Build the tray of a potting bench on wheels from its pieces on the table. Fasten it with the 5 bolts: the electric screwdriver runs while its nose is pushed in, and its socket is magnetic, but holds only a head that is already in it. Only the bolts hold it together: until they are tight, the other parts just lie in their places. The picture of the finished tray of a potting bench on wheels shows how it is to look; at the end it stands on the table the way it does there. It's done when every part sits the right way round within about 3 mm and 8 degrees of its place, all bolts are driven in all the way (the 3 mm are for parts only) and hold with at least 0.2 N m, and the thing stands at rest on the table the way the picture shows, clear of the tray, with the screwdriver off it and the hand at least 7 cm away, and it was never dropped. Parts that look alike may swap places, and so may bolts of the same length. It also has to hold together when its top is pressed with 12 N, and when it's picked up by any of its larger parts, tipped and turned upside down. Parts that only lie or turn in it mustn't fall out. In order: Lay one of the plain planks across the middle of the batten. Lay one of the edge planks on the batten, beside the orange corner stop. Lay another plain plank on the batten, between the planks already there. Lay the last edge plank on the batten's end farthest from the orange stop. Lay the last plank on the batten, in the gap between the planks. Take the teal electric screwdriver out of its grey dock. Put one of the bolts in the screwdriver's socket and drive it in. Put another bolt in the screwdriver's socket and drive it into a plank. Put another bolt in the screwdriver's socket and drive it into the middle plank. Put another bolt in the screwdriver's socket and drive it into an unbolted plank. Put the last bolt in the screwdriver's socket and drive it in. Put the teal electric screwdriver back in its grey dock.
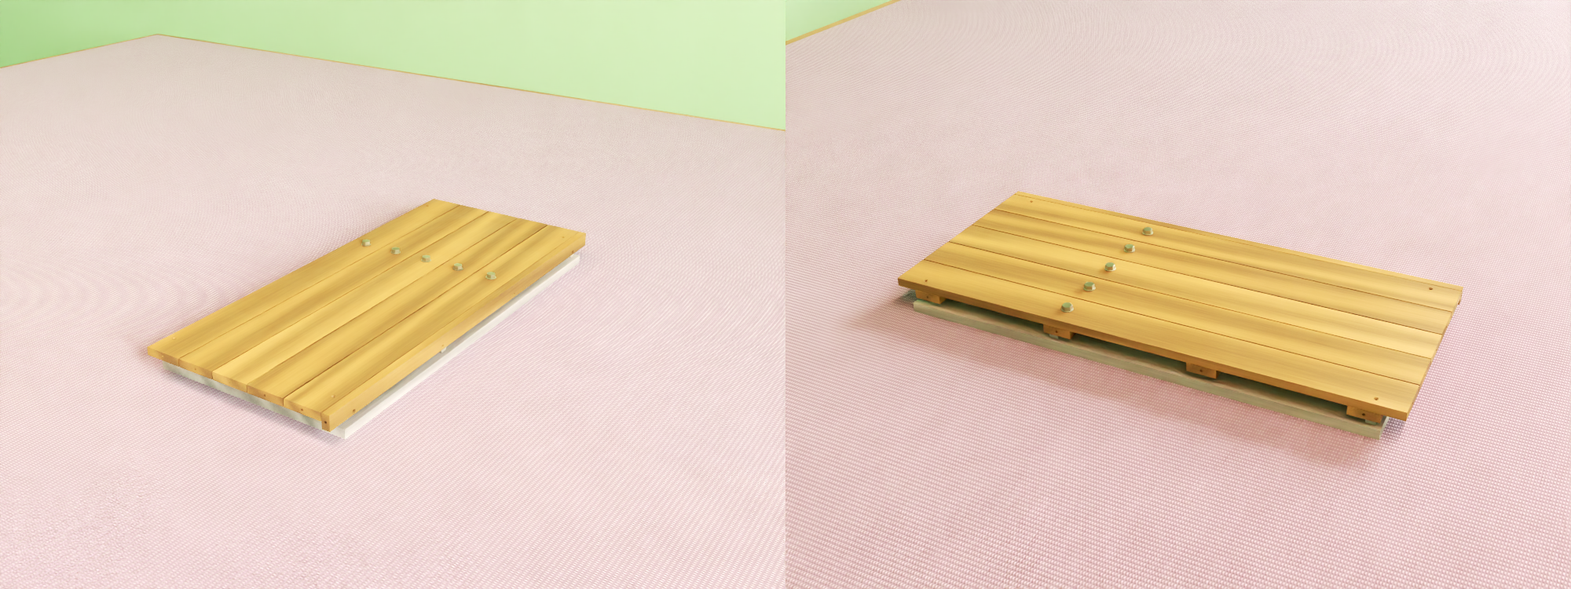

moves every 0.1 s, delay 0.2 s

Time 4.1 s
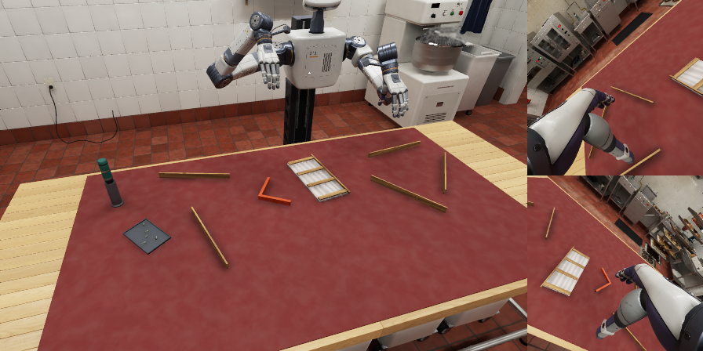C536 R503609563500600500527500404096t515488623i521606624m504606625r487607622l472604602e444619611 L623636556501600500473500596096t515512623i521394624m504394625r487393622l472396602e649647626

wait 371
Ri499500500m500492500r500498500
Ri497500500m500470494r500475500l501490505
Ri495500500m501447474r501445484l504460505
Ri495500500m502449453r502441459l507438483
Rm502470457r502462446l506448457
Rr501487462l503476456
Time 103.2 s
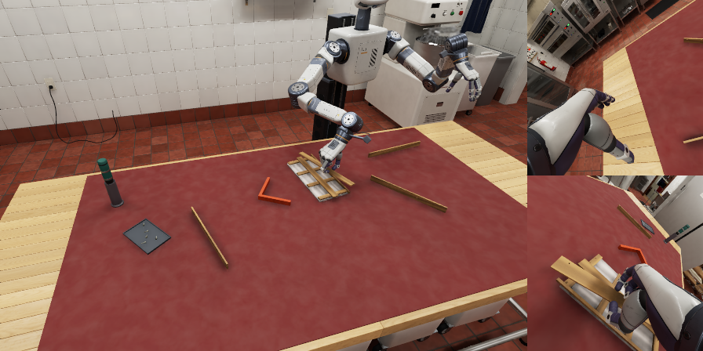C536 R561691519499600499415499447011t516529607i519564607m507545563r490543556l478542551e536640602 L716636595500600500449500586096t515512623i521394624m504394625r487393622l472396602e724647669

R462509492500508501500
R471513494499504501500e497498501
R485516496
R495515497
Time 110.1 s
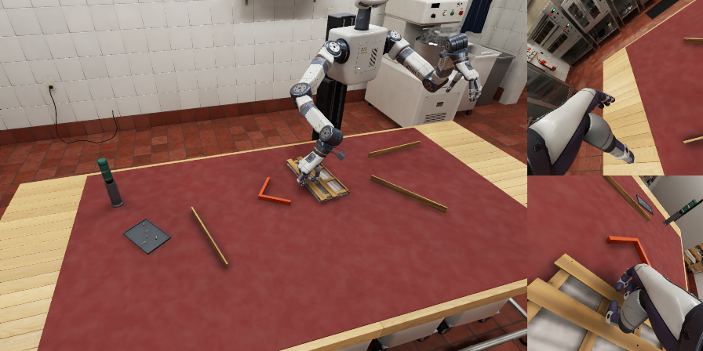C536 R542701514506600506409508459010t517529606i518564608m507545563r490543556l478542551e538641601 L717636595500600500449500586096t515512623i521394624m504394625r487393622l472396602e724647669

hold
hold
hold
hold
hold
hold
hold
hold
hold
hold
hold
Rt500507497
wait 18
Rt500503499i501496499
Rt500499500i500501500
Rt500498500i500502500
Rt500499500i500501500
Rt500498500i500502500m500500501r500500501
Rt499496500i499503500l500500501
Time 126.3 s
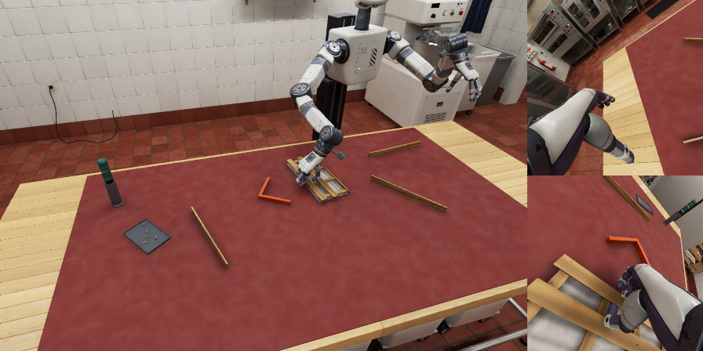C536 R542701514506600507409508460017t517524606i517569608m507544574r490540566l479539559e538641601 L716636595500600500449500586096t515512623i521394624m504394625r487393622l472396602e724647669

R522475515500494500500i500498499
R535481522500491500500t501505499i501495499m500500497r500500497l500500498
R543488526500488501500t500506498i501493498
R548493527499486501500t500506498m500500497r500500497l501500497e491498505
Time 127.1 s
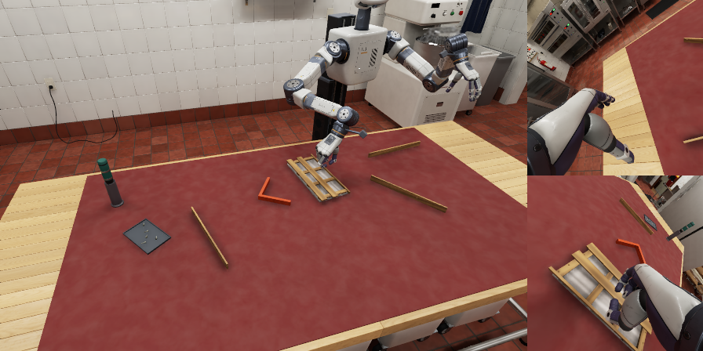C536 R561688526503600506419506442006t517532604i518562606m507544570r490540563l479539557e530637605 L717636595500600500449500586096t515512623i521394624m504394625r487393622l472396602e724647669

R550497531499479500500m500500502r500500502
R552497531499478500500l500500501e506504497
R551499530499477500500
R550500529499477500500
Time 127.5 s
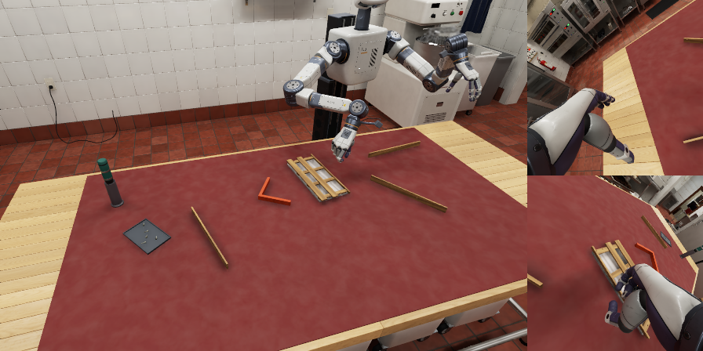C536 R583687539501600505439505421010t517529607i517565608m507543573r490540565l479539559e530639606 L716636595500600500449500586096t515512623i521394624m504394625r487393622l472396602e724647669

R548501529499477500500
R548501529499477499500
R548501529499477499500
R549501529500478499500e520508493
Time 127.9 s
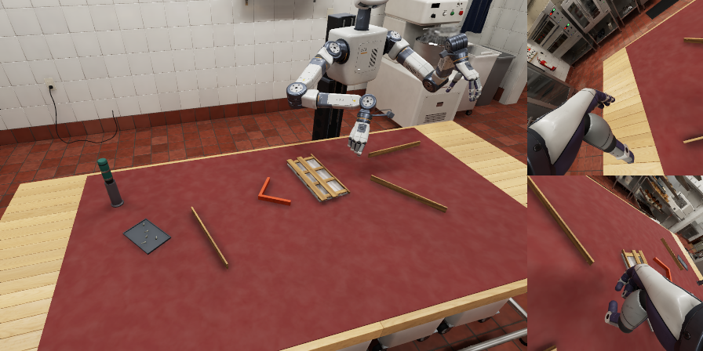C536 R601687549499600504463503407011t517529607i517565608m507543574r490540566l479539560e534642604 L716636595500600500449500586096t515512623i521394624m504394625r487393622l472396602e724647669

R550498530499478500500
R549497531499479500500
R548498532499480499500
R547499530499482499500
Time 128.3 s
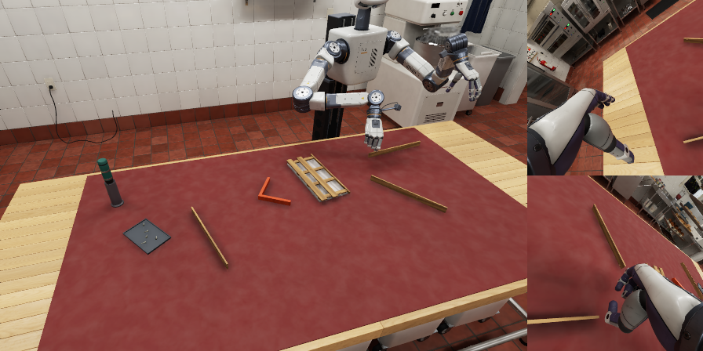C536 R622687562499600502497502400011t517529607i517565608m507543574r490540566l479539560e541646602 L716636595501600500449500586096t515512623i521394624m504394625r487393622l472396602e724647669

R548501529499484499500e532510494
R547502528500485499500
R546502528500487499500
R542504527500490499500
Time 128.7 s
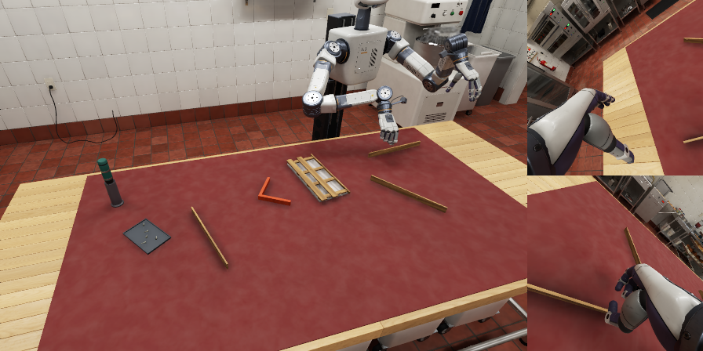C536 R641686573499600500522500402011t517529607i517565608m507543574r490540566l479539560e553650599 L716636595501600500449500586096t515512623i521394624m504394625r487393622l472396602e724647669

R536508522500493500500
R528513517500496500500
R516516509e514507502
R507516504
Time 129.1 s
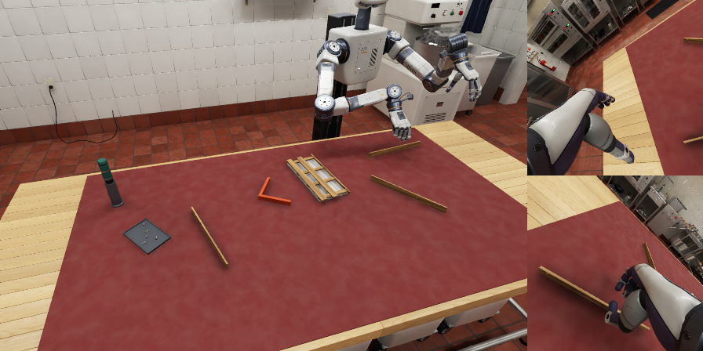C536 R658688584500600500536500407011t517529607i517565608m507543574r490540566l479539560e567655598 L716636595500600500449500586096t515512623i521394624m504394625r487393622l472396602e724647669

hold
R500504500
hold
hold
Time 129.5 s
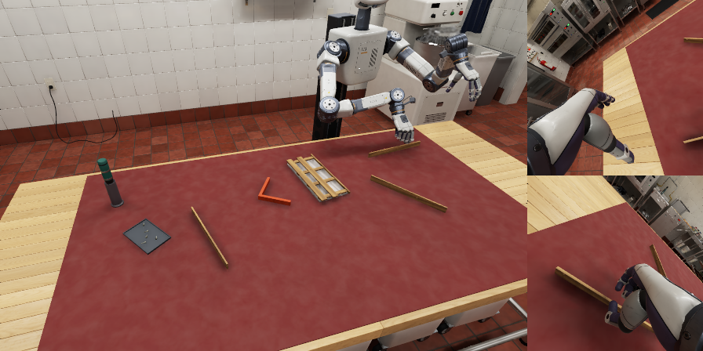C536 R662693586500600500537500407011t517529607i517565608m507543574r490540566l479539560e571657599 L716636595500600500449500586096t515512623i521394624m504394625r487393622l472396602e724647669

hold
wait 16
R500506500
R500513501500499500500
R500517501
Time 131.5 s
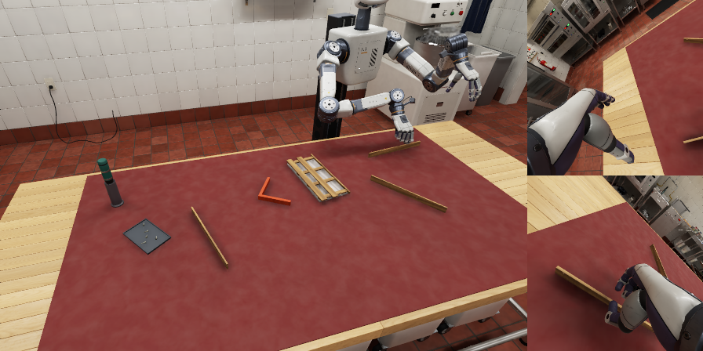C536 R662694586500600500537500407011t517529607i517565608m507543574r490540566l479539560e570657599 L716636595500600500449500586096t515512623i521394624m504394625r487393622l472396602e724647669

R500514500t500503500i500497500
R500510501t500502499i500498499l500500499
R500507503t501505498i501496498m500500498r500500498l500500498
R499503505t501507497i501494497m500500497r500500497l500500497
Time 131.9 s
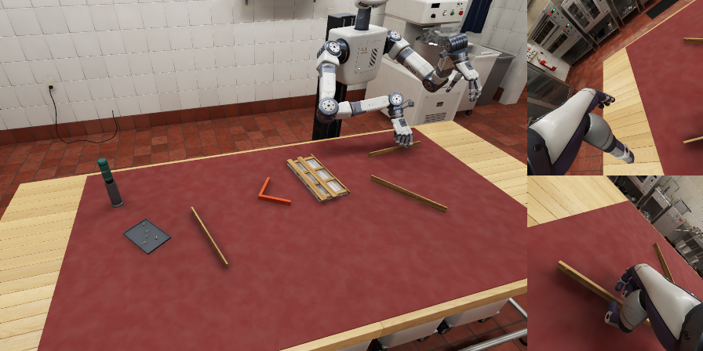C536 R662699586500600500538500408010t517529607i517565608m507543574r490540566l479539560e570659601 L716636595500600500449500586096t515512623i521394624m504394625r487393622l472396602e724647669

R498501506m500500497
R497500506m500500497r500500497l501500497
R497501506t499495503i499504503m499500502r500500502l500500502
R497501505t499494503r500500502l500500502
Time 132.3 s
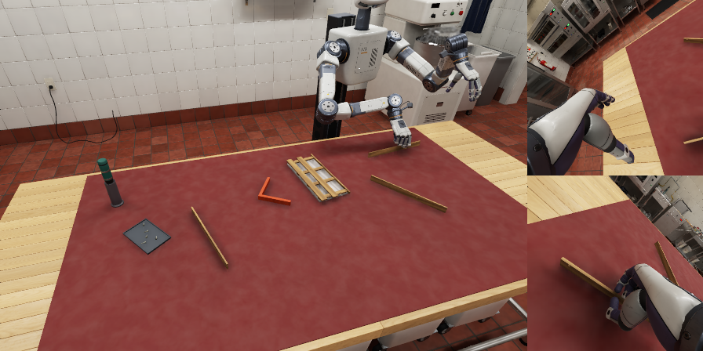C536 R662701588500600500538500408000t518536604i519559605m507543571r490540563l479539557e569660601 L716636595500600500449500586096t515512623i521394624m504394625r487393622l472396602e724647669

R498502504t499492502i499506502m500500502r500501503
R499504502t499491502i499507500m500500502r500500502l500500502
R500506501t500497500i500503500
R501508500t499490501i499510500
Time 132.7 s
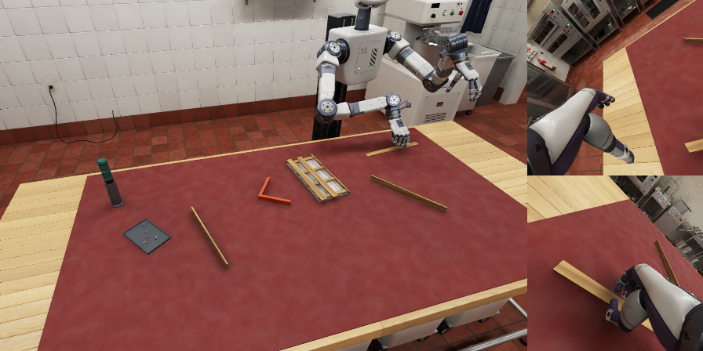C536 R661701590500600500538500407007t518531606i518563608m506543572r490540565l479539558e569661602 L716636595500600500449500586096t515512623i521394624m504394625r487393622l472396602e724647669

R501508499t500497499i500503500m500501501
R501508499t498491501i499508500
R500508500t499495500
R500506500t499496500
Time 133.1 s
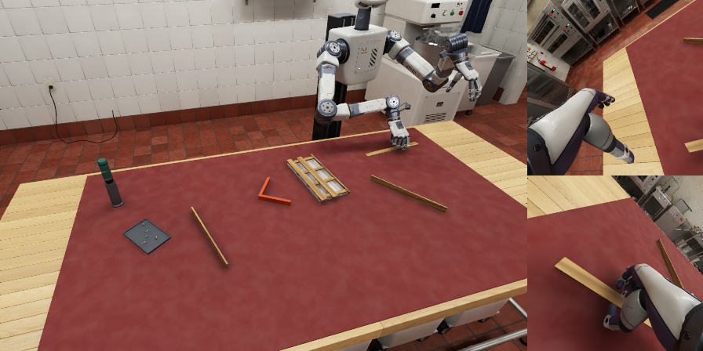C536 R661704590500600500538500407020t517522607i517572608m506543574r490540566l479539560e569662603 L716636595500600500449500586096t515512623i521394624m504394625r487393622l472396602e724647669

Rt500499499
hold
Ri499502500
Rt500499500
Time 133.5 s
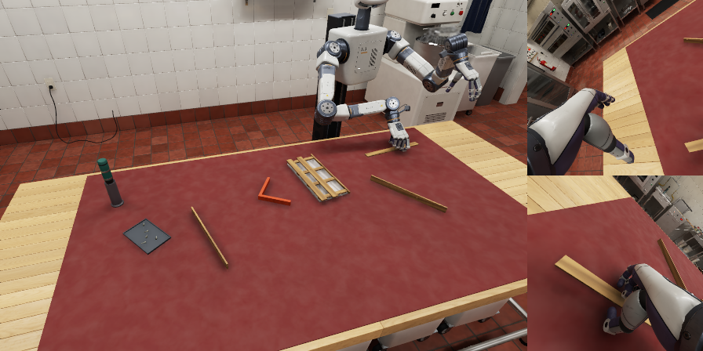C536 R661705590500600499538500408026t516518607i517575607m506544575r490540566l479539560e568662603 L716636595500600500449500586096t515512623i521394624m504394625r487393622l472396602e724647669

hold
Ri500502501
hold
Rt501498500
Ri499502501
hold
hold
hold
Rt501499500
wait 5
Rt501500500
Ri500499501
R499503500t500502500i500499500
R499504500t500505499i501496499m500500498r500501498l500500498
R499505501t500508499i501493498m500500497r500500497
Rt500507499i501493499m500500497l501500497e500499499
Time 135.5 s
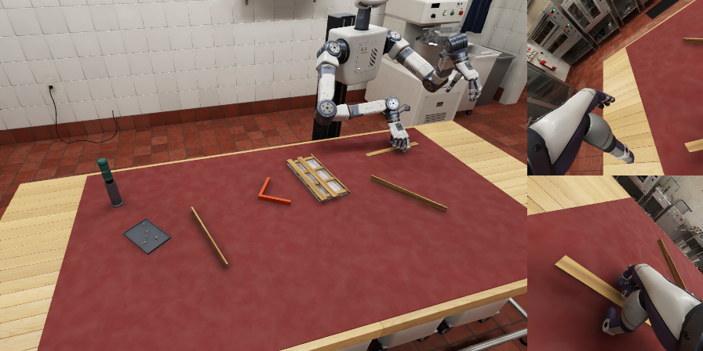C536 R661705590500600499538499408027t517518606i516576607m506544575r490540566l479539560e568663603 L716636595500600500449500586096t515512623i521394624m504394625r487393622l472396602e724647669

Rt501506499i501495499m500500497r500500497
Rt501506499i501496499m500500497r500500497l501500497
Rt501505500i500497500m500500497r500500497
Rt501505500i500496500m500500497r500500497l500500498
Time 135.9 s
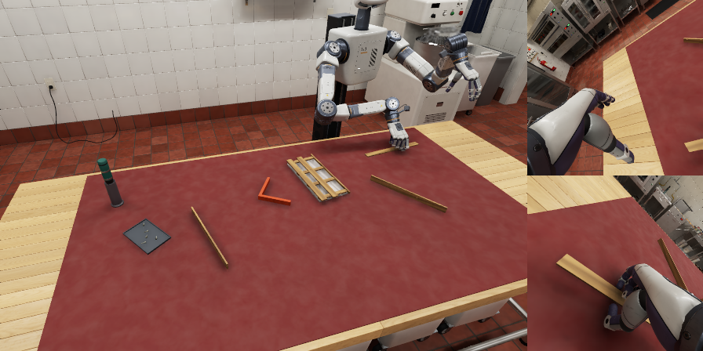C536 R661706590500600500538500408017t516524605i518568606m506544571r490540562l479539557e568662603 L716636595500600500449500586096t515512623i521394624m504394625r487393622l472396602e724647669

Rt501504500i500496500m500500497r500500497l500500498
Rt501504500i501496500m500500497l500500498
Rt501505500i501496500m500500497r499501498l500501498
Rt501506499i501495499m500500497
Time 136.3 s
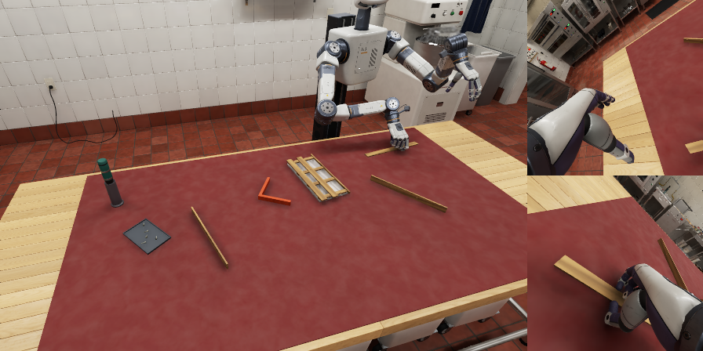C536 R661706590500600500538500408012t517528605i518565606m506544567r491540559l479539554e568662603 L716636595500600500449500586096t515512623i521394624m504394625r487393622l472396602e724647669

Rm500501498l500501499
Rt500506499i500494499m500501498r500501499l500501499
R500501499
R500498499r500501499l500501499
R499494499t501506498i501494498r500501499
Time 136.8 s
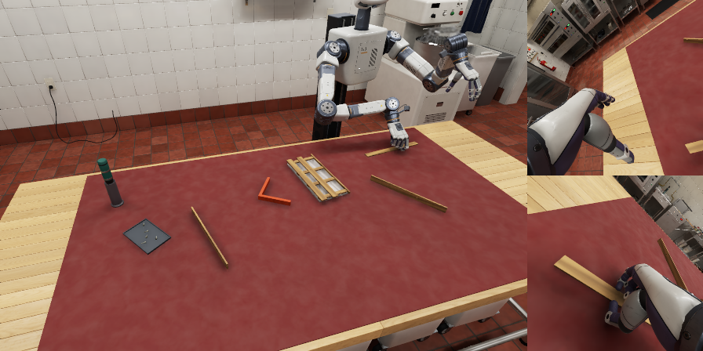C536 R661706590500600499538499408011t517529605i518565606m506545563r490541557l479541552e568662603 L716635595500600500449500586096t515512623i521394624m504394625r487393622l472396602e724647669

R499490500t501508497i501493497
R499485500r500501499
R500483500
R500486499
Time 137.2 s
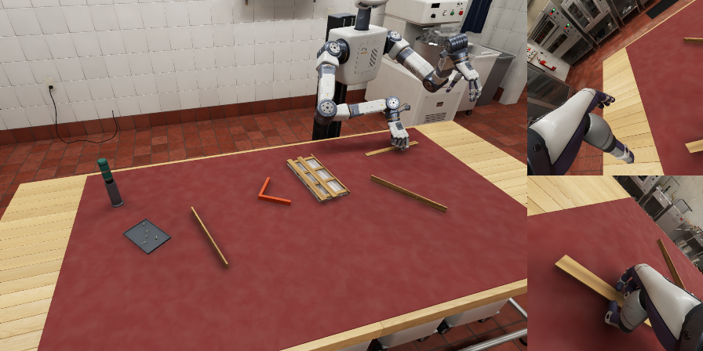C536 R661704590500600500538500407011t517529606i518565607m506545562r490542556l478542551e568662602 L716636595500600500449500586096t515512623i521394624m504394625r487393622l472396602e724647669

hold
hold
hold
hold
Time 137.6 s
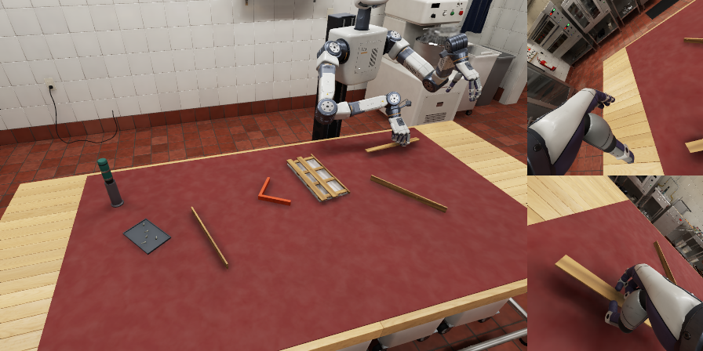C536 R661699590500600500538500407011t517529606i518565607m506545562r490543556l478542551e569660601 L717636595500600500449500586096t515512623i521394624m504394625r487393622l472396602e724647669

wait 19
Rt500508497
hold
R500498500
R499489500500501500500
R497480499500502500500
R489475492500504500500e493488493
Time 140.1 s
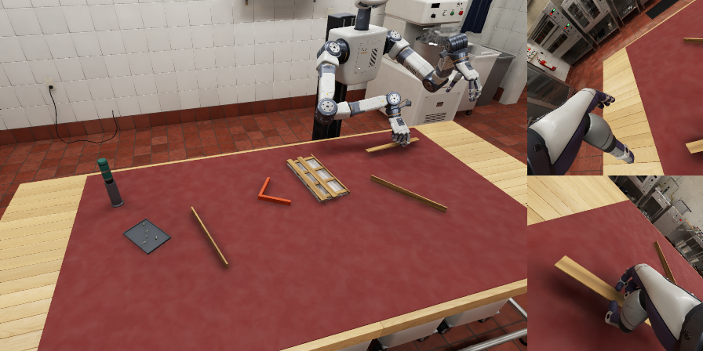C536 R661699590500600500538500407011t517529607i518565607m506545562r490543556l478542551e569660601 L716636595500600500449500586096t515512623i521394624m504394625r487393622l472396602e724647669

R478477485500506500500
R467483477500509500500
R458489473500512500500
R454496470500515500500e463488502
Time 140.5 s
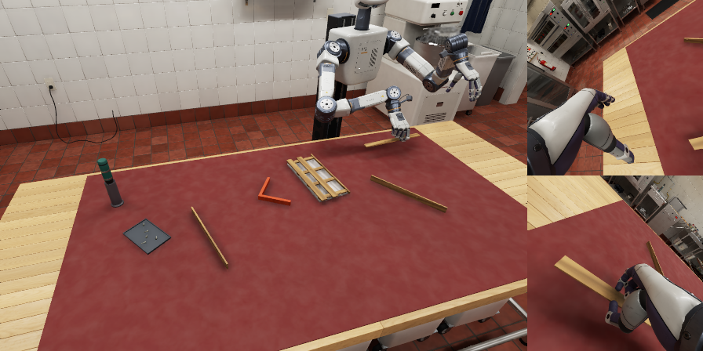C536 R657690587500600500533500406011t517529607i518565607m506545562r490543556l478542551e566656599 L717636595500600500449500586096t515512623i521394624m504394625r487393622l472396602e724647669

R452501469500517500500
R451503469500519501500
R450502469500521501500
R452501468500522501500
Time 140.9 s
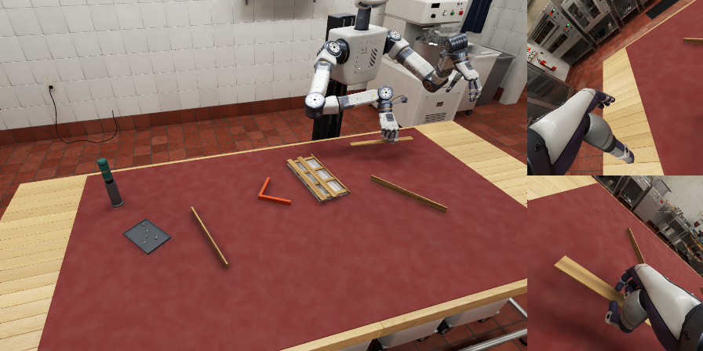C536 R640688576500600499515499401011t517529607i518565607m506545562r490543556l478542551e552652600 L716636595500600500449500586096t515512623i521394624m504394625r487393622l472396602e724647669

R454500467500522500500e478488504
R454500467500523500500
R453501468500524500500
R452501469500524501500
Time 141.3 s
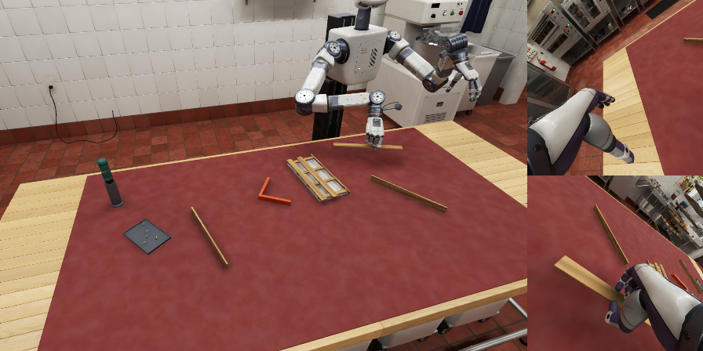C536 R621689564500600500486500401011t517529607i518565607m506545562r490543556l478542551e542648603 L716636595500600500449500586096t515512623i521394624m504394625r487393622l472396602e724647669

R451500469500524501500
R451500468500524501500e488489503
R451501468500523500500
R452500468500522500500
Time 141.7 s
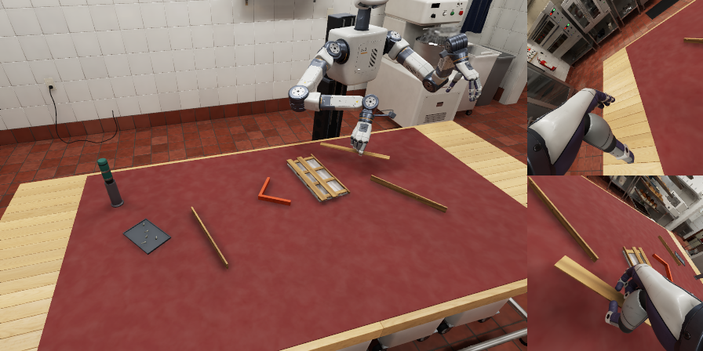C536 R602689552500600500455500410011t517529607i518565607m506545562r490543556l478542551e535645605 L716636595500600500449500586096t515512623i521394624m504394625r487393622l472396602e724647669

R452500469500522500500
R453500470500521500500
R452501470500520500500
R451502468500518501500
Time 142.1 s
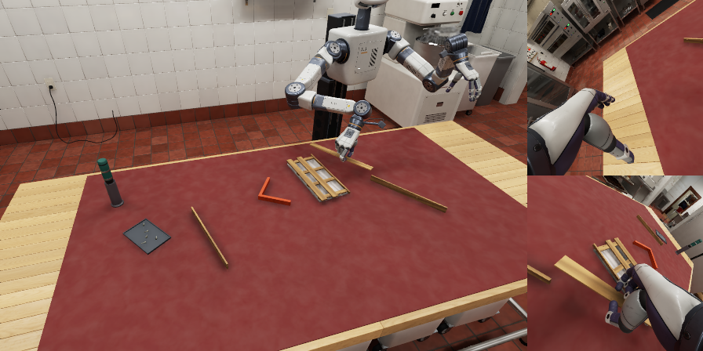C536 R582689539500600501430501428011t517529607i518565607m506545562r490543556l478542551e532642606 L716636595500600500449500586096t515512623i521394624m504394625r487393622l472396602e724647669

R452502467500516501500
R454504467500513500500e506495494
R459506470500511500500
R466510476499507501500
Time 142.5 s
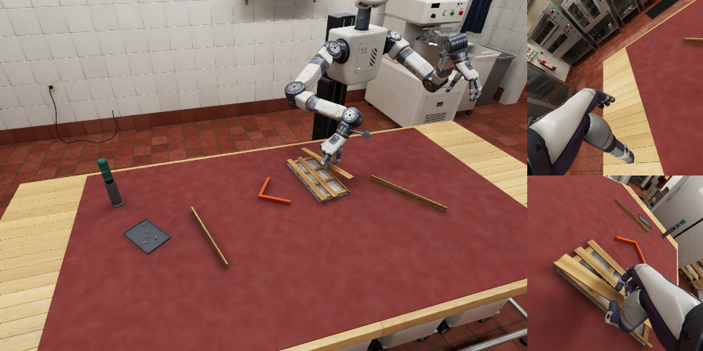C536 R563690527500600501415501448011t517529607i518565607m506545562r490543556l478542551e532641605 L716636595500600500449500586096t515512623i521394624m504394625r487393622l472396602e724647669

R475514482499504501500
R485516489
R494516495
R499512499500500500500
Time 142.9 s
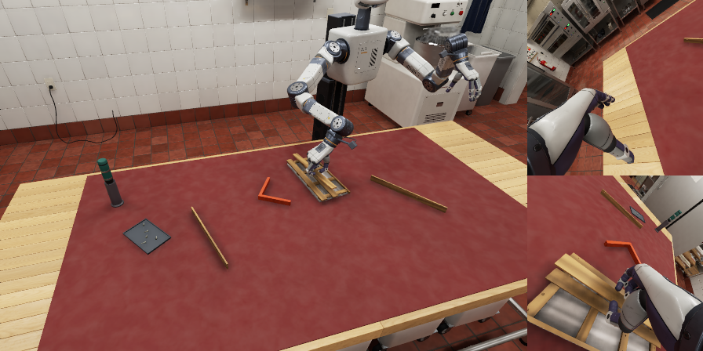C536 R549693517500600502409501458011t517529607i518565607m506545562r490543556l478542551e535640603 L716636595500600500449500586096t515512623i521394624m504394625r487393622l472396602e724647669

hold
hold
hold
hold
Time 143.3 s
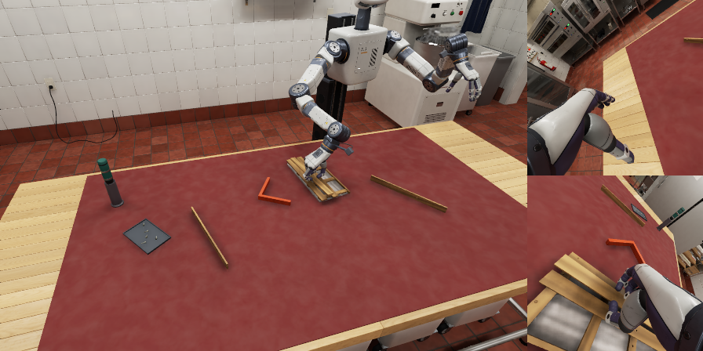C536 R547698516500600501409501459011t517529607i518565607m506545562r490543556l478542551e537642603 L716636595500600500449500586096t515512623i521394624m504394625r487393622l472396602e724647669

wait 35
R500501500502500500500
R500503500505500499500
R500504500506500498500
R500505500
R499504500
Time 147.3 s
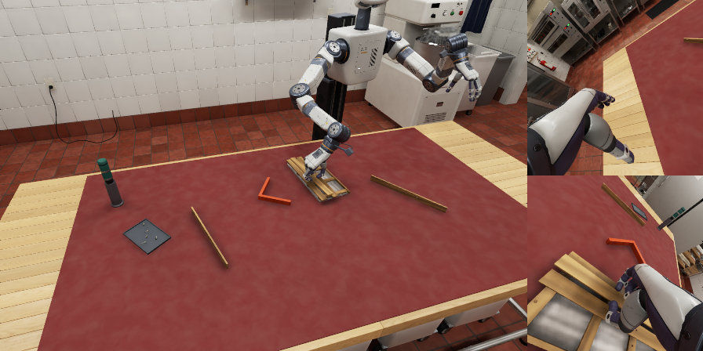C536 R547698516501600504409502459011t517529607i518565607m506545562r490543556l478542551e538642602 L716636595500600500449500586096t515512623i521394624m504394625r487393622l472396602e724647669

Rt501505498i501495499
R500501500
R500500500t501502500i500498500
Rt500503500i500497500
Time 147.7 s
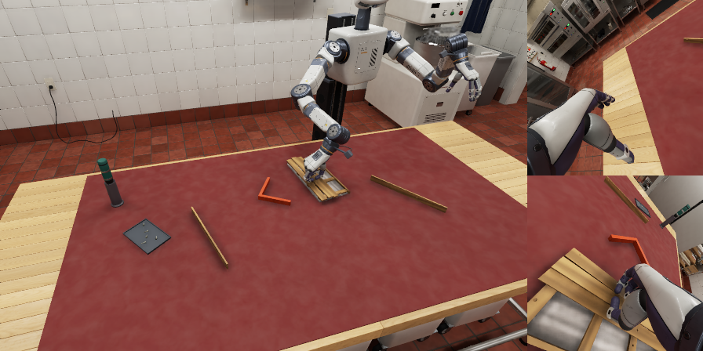C536 R547700516502600507409505459000t517537604i519558605m506545562r490543555l478542551e539642601 L716636595500600500449500586096t515512623i521394624m504394625r487393622l472396602e724647669

Rt500503500i500497500
Rt500503499i500497500
Rt500503499
Rt499495503i499505503m500499506r500499505l500498504
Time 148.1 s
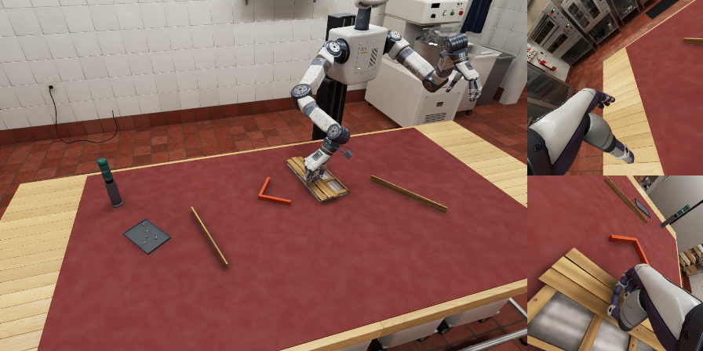C536 R547700516502600507409505459000t518540604i519555605m506545562r490543555l478542551e539642601 L716636595500600500449500586096t515512623i521394624m504394625r487393622l472396602e724647669

Rt499485503i498514502m500499512r500497511l500497509
Rt499484503i498515502m500499511
Rm500500506
Rl501500501
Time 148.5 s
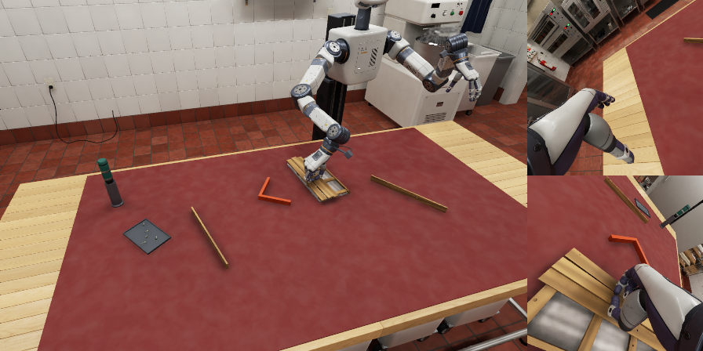C536 R547700516502600507409505459001t517536606i518559607m506544568r490541560l478540555e539642601 L716636595500600500449500586096t515512623i521394624m504394625r487393622l472396602e724647669

Rt500498500
hold
hold
hold
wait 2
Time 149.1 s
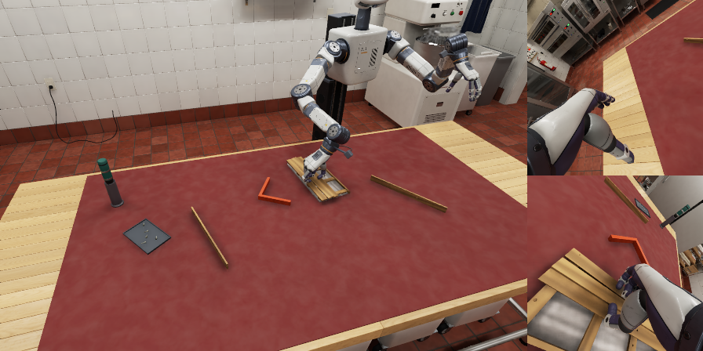C536 R547700516502600507409505459017t517524606i517569608m506544574r490540566l479539560e539642601 L716636595500600500449500586096t515512623i521394624m504394625r487393622l472396602e724647669

hold
hold
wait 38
R501497499
R502492498
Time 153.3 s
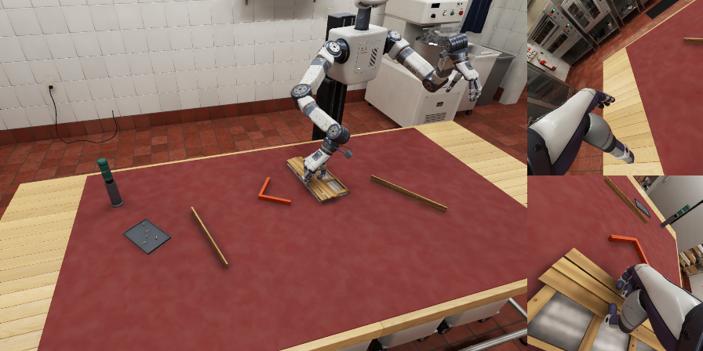C536 R547700516502600507409505459017t517524606i517569608m506544574r490540566l479539560e539642601 L716636595500600500449500586096t515512623i521394624m504394625r487393622l472396602e724647669

R505491492498500502500
R510494483497500503500
R515498475495500505500
R517499471494501507500
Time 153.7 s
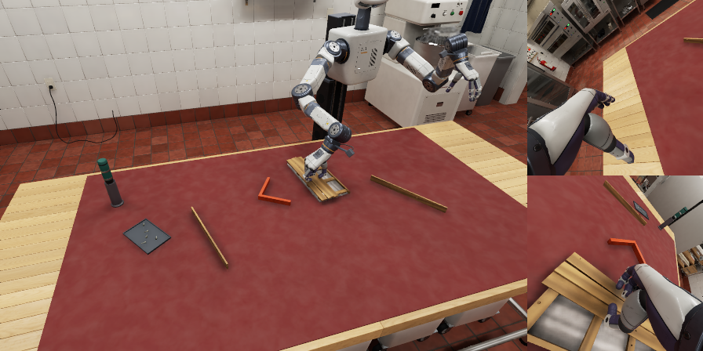C536 R548697514501600506409503459017t517524606i517569608m506544574r490540566l479539560e540641601 L716636595500600500449500586096t515512623i521394624m504394625r487393622l472396602e724647669

R516500471493501507500
R515502473494501506500
R511505480496500504500
R507509489
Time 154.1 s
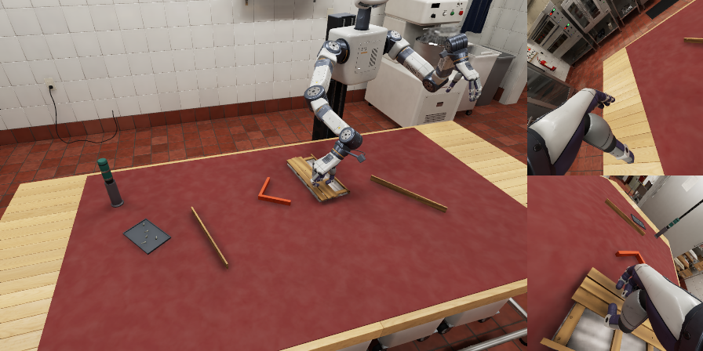C536 R554697503493600499409493460017t517524606i517569608m506544574r490540566l479539560e554641595 L717636595501600500449500586096t515512623i521394624m504394625r487393622l472396602e724647669

R502509496499500501500
hold
hold
hold
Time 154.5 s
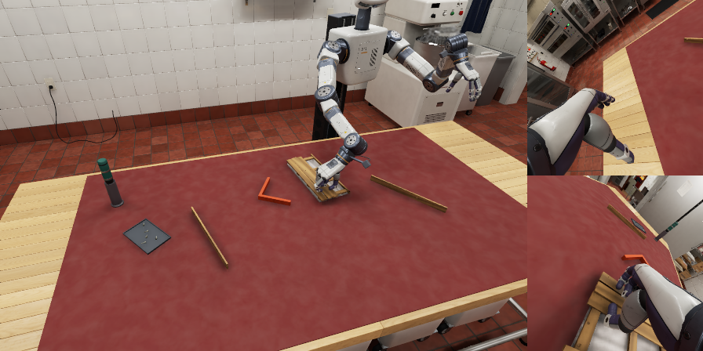C536 R556700499490599496409490460017t517524606i517569608m506544574r490540566l479539560e566640592 L717636595500600500449500586096t515512623i521394624m504394625r487393622l472396602e724647669

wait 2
R498500499
R496500498
R495500498
R494500498
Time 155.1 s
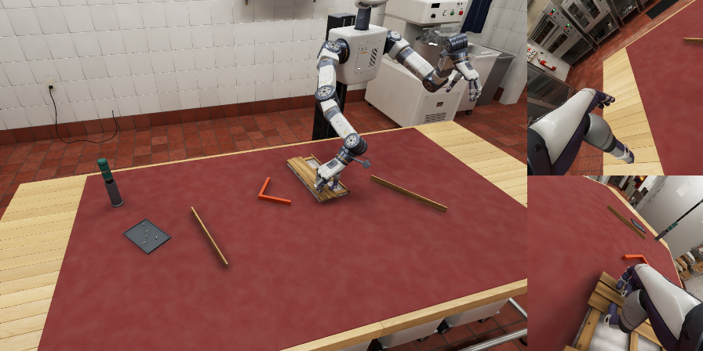C536 R556700499490599496409489460017t517524606i517569608m506544574r490540566l479539560e566640592 L716636595500600500449500586096t515512623i521394624m504394625r487393622l472396602e724647669

hold
R497500499
R499500500
hold
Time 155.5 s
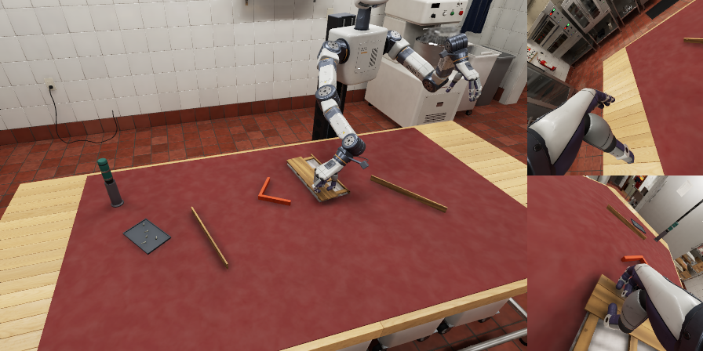C536 R554700498490599496409490460017t517524606i517569608m506544574r490540566l479539560e567640591 L716636595500600500449500586096t515512623i521394624m504394625r487393622l472396602e724647669

R501500501
R502500502
R503500502
hold
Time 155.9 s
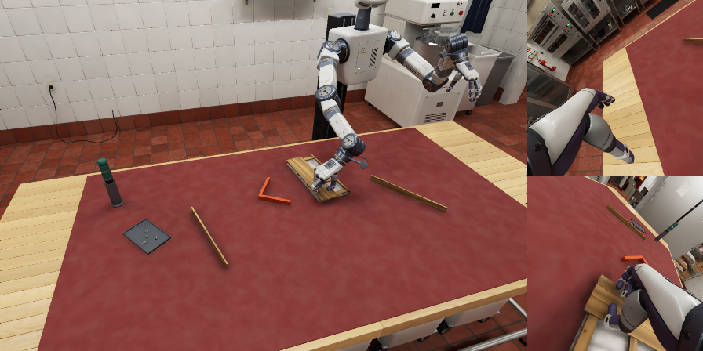C536 R554700498490599496409489460017t517524606i517569608m506544574r490540566l479539560e567640591 L716636595500600500449500586096t515512623i521394624m504394625r487393622l472396602e724647669

hold
hold
hold
hold
hold
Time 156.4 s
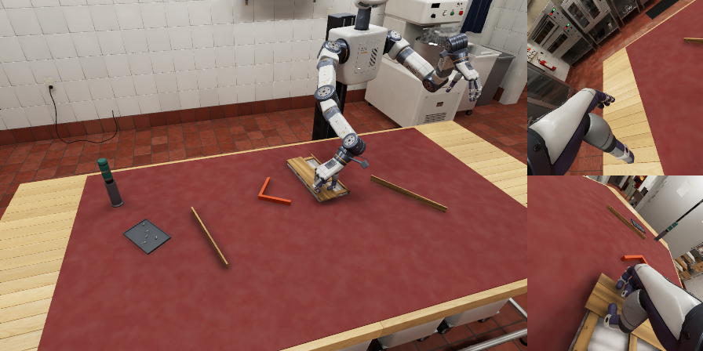C536 R555700498490599496409489460017t517524606i517569608m506544574r490540566l479539560e566640592 L716636595500600500449500586096t515512623i521394624m504394625r487393622l472396602e724647669

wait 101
Li499500500m500504500
Li498500500m500524497r500516501l500505502
Li496500500m501550480r500543492l502529507
Li495500500m502555456r502562465l506558491
Lm502534457r503548448l507558463
Lm501512474l505533455
